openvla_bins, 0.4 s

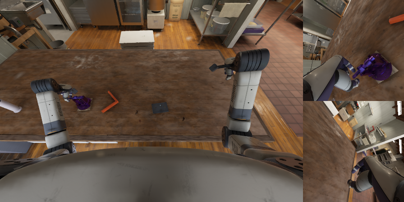R 410 -141 549, 39 44 81, 15 -89 42, 12, tips 15 28 125, 15 66 126, 6 44 74, -10 40 66, -21 39 60. L -547 -21 673, -32 63 70, 12 77 -63, 11, tips 15 -28 124, 16 -65 125, 7 -43 74, -10 -40 66, -21 -39 59. Base. Head 0 58. Camera 657, 0 -53 -85

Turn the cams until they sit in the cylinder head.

128 128 128 128 128 128 32 128 128 128 128 128 128 128 128 128 128 128 128 128 128 128 128 129 127 185 123 131 29 128 128 128 128 128 128 128 128 129 128 128 128 128 128 128 128 128 128 128 128
